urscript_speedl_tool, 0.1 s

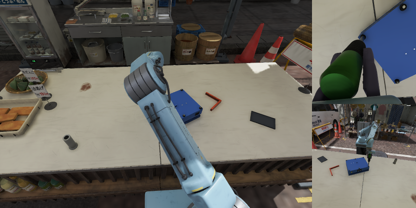R -20 552 703, -5 95 32, 100 3 6, 30. Base. Camera 801, 0 72 69, 100 0 0

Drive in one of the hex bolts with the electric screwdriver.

speedl(in_tool([0.072, 0.189, -0.020, 0.42, 0.02, -1.22]), a=5)
rq_move(253)
set_base([0.000, 0.000, 0.00])
